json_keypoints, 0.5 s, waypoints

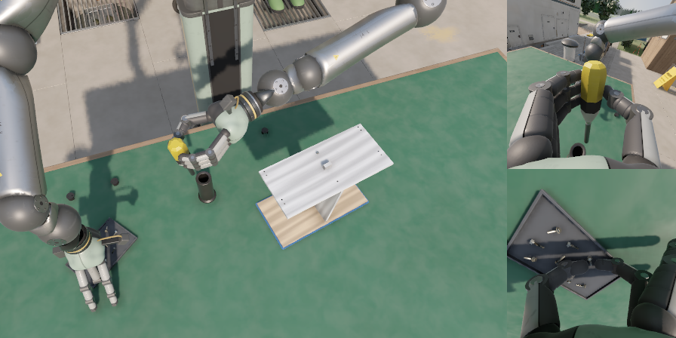R 535 -488 762, 5 0 -100, 100 -6 5, 8, tips 0 -13 128, 23 103 129, 0 12 130, -23 102 129. L 459 -230 1025, 28 -95 -16, -94 -30 15, 27, tips 0 24 144, 23 -20 147, 0 -21 146, -23 -21 146. Base. Camera 863 -233 1634, -46 18 -87, 33 94 2
{"right": {"points": [530.0, -487.1, 882.1, 521.6, -486.7, 761.6, 549.2, -488.4, 762.9], "thumb": [0.0, -13.3, 127.5], "index": [23.0, 103.0, 128.8], "middle": [0.0, 12.1, 130.2], "ring": [-23.0, 102.1, 128.9]}, "left": {"points": [425.8, -116.3, 1044.3, 437.1, -237.1, 1029.0, 481.1, -223.0, 1021.8], "thumb": [0.0, 23.5, 144.5], "index": [23.0, -20.4, 146.6], "middle": [0.0, -20.9, 146.3], "ring": [-23.0, -21.1, 146.4]}, "base": [0.0, 0.0, 0.000]}

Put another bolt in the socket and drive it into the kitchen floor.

{"right": {"points": [529.5, -488.6, 878.1, 525.4, -486.9, 757.8, 545.4, -488.2, 758.7], "thumb": [0.0, -9.7, 129.3], "middle": [0.0, 5.2, 130.6], "ring": [-23.0, 102.2, 128.8]}, "left": {"points": [427.6, -116.8, 1042.2, 445.5, -235.6, 1026.9, 475.7, -226.1, 1022.2], "thumb": [0.0, -0.1, 134.8], "index": [23.0, -6.5, 141.8], "middle": [0.0, -7.7, 142.2], "ring": [-23.0, -7.3, 141.7]}, "base": [0.1, -0.1, 0.001]}
